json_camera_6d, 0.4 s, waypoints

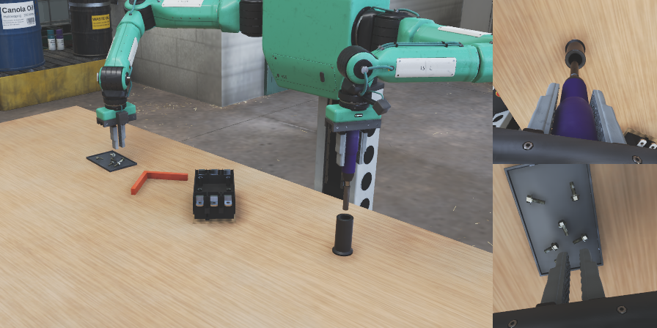R -393 -62 1926, -1 91 41, 76 -26 60, 12. L 227 -11 1369, -1 93 37, -96 10 -28, 34. Camera 1479, 1 -93 -37
{"right": {"position": [-0.393, -0.062, 1.926], "rotation": [-0.651, -0.315, 0.690, 0.759, -0.256, 0.599], "gripper": 0.012}, "left": {"position": [0.227, -0.011, 1.369], "rotation": [0.292, 0.352, -0.889, -0.956, 0.096, -0.276], "gripper": 0.034}}

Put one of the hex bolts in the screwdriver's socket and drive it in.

{"right": {"position": [-0.431, -0.062, 1.991], "rotation": [-0.705, -0.268, 0.656, 0.709, -0.255, 0.657], "gripper": 0.012}, "left": {"position": [0.227, -0.012, 1.368], "rotation": [0.291, 0.353, -0.889, -0.957, 0.096, -0.275], "gripper": 0.000}}
